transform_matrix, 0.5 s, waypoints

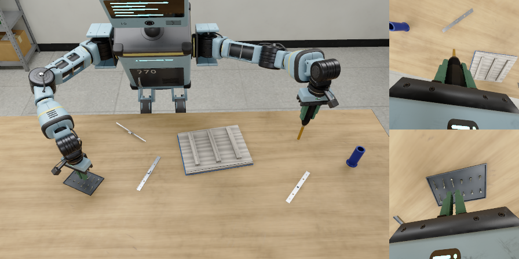R 604 -309 805, 0 0 -100, -45 -89 0, 7. L 555 595 1080, 1 0 -100, 6 -100 0, 30. Base. Camera 1349 127 1871, -68 3 -73, 5 100 0
right matrix: 0.895 -0.446 0.001 0.604 -0.446 -0.895 -0.001 -0.309 0.001 0.001 -1.000 0.805; gripper: 0.007
left matrix: 0.998 0.059 0.005 0.555 0.059 -0.998 -0.001 0.595 0.005 0.001 -1.000 1.080; gripper: 0.030
base: 0.000 0.000 0.000

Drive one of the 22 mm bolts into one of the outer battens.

right matrix: 0.899 -0.438 0.001 0.615 -0.438 -0.899 -0.001 -0.316 0.001 0.001 -1.000 0.784; gripper: 0.009
left matrix: 0.998 0.060 0.005 0.554 0.060 -0.998 -0.002 0.595 0.005 0.002 -1.000 1.081; gripper: 0.000
